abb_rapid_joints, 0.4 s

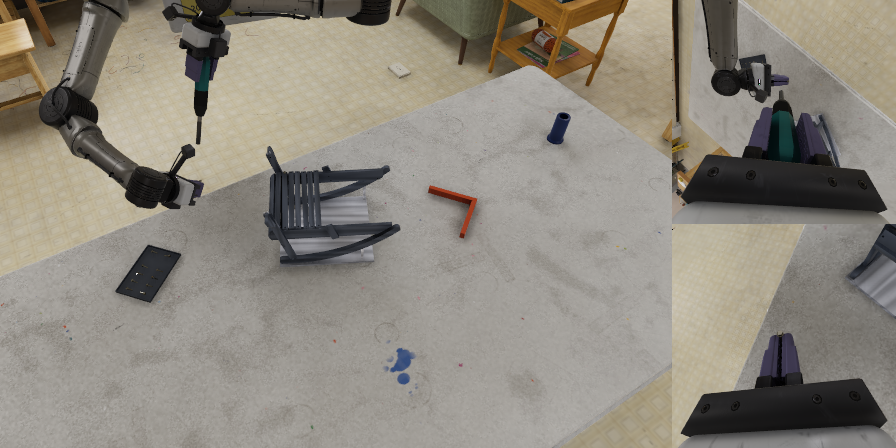R joints 50 34 -60 78 104 -95 82, 489 -162 117, -51 52 -69, 71 70 1, 2. L joints 96 15 -83 116 -96 75 -41, 403 -87 385, 17 -39 -91, -56 72 -41, 30. Torso joints 366. Base. Camera 1458 -31 1064, -62 14 -77, 25 97 -2
T_ROB_R: MoveAbsJ [50.1,33.9,-60.1,78.0,103.9,-94.7,81.9], vmax, fine, tool0;
T_ROB_R: g_MoveTo 2.0;
T_ROB_L: MoveAbsJ [95.8,15.2,-82.8,115.8,-96.1,74.8,-40.6], vmax, fine, tool0;
T_ROB_L: g_MoveTo 29.9;
Set_torso [366.5];
Set_base [0.0,0.0,0.0];

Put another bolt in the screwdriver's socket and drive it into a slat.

T_ROB_R: MoveAbsJ [50.1,33.9,-60.1,77.9,103.9,-94.7,81.9], vmax, fine, tool0;
T_ROB_R: g_MoveTo 4.3;
T_ROB_L: MoveAbsJ [90.0,14.8,-87.8,116.0,-104.0,71.4,-40.5], vmax, fine, tool0;
T_ROB_L: g_MoveTo 0.2;
